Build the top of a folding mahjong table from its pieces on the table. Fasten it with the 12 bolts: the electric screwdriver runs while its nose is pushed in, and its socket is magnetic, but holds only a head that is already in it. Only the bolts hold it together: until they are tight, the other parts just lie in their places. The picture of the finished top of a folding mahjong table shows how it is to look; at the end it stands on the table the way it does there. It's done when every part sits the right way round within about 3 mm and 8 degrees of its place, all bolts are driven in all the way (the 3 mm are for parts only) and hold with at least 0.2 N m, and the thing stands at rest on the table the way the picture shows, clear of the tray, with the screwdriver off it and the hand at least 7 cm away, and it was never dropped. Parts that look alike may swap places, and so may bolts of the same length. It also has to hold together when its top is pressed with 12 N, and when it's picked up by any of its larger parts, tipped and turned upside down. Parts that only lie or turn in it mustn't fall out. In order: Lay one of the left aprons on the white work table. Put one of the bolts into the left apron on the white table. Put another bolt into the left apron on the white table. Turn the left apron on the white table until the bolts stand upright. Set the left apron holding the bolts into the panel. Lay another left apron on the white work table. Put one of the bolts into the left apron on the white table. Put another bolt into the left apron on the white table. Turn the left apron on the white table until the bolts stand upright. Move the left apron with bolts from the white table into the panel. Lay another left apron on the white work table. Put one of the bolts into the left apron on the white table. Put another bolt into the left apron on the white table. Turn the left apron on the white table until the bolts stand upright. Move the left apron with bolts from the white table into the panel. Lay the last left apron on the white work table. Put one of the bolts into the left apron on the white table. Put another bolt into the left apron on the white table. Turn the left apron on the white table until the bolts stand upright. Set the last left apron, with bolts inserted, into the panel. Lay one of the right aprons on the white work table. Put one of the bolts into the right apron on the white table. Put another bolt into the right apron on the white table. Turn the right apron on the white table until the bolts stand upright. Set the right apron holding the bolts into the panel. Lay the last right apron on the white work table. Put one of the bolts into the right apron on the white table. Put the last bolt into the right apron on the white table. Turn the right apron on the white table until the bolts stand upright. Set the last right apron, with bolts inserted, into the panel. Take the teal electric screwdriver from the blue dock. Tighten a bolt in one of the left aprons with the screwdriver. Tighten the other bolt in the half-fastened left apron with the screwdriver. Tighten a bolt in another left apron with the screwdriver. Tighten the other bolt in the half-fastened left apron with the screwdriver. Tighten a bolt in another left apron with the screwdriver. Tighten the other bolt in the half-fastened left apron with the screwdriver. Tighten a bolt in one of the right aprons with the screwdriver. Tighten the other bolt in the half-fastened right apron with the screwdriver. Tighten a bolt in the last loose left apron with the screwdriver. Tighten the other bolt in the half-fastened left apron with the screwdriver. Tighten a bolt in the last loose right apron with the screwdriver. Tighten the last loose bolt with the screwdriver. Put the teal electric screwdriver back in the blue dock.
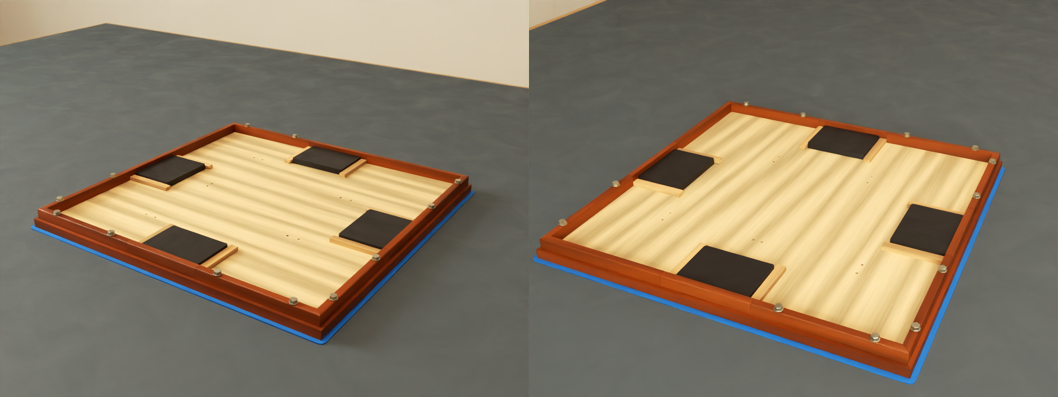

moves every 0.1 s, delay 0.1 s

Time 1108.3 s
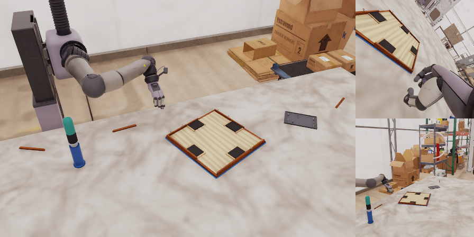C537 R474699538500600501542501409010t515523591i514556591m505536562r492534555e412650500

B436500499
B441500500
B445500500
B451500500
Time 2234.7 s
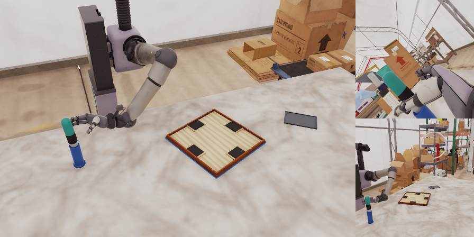C537 R409681482450487414415491551081t513490603i518589604m503590605r489590602e491636535

R502499504
hold
hold
hold
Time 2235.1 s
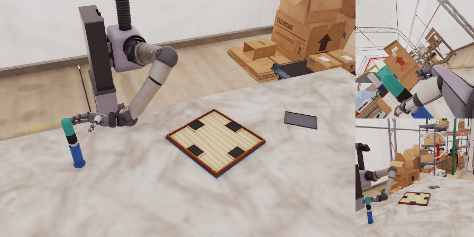C537 R410681483450487414415491551081t513490603i518589604m503590605r489590602e491635536

hold
hold
hold
hold
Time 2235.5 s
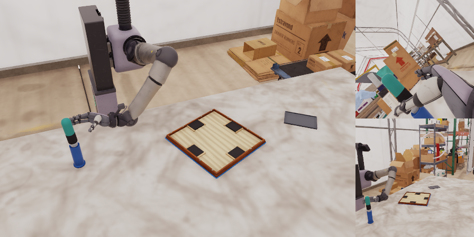C537 R410681483450487415415491551081t513490603i518589604m503590605r489590602e491635536

hold
R500499501
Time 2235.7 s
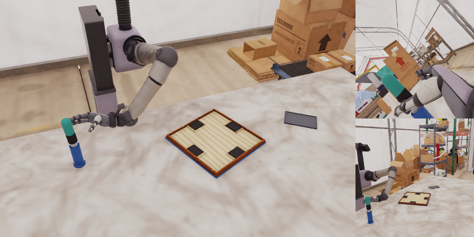C537 R410681483450487415415491551081t513490603i518589604m503590605r489590602e491635536

done
